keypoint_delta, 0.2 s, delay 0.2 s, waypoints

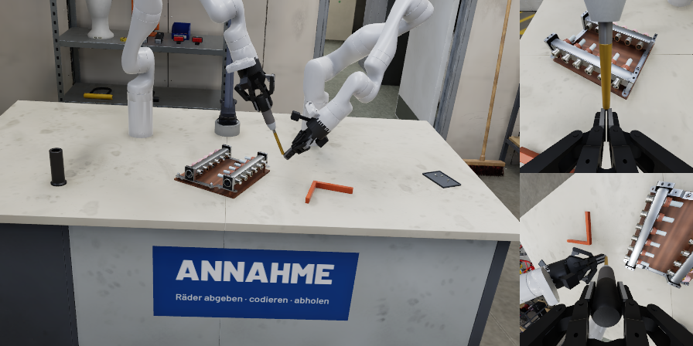R 45 543 1691, 42 91 2, -89 40 23, 31. L 150 711 1698, -66 75 -3, -4 0 100, 2. Camera 1566, 3 42 91, 100 -7 0

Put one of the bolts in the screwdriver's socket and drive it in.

R501502502474512504529487493 L500500501501501493501500502
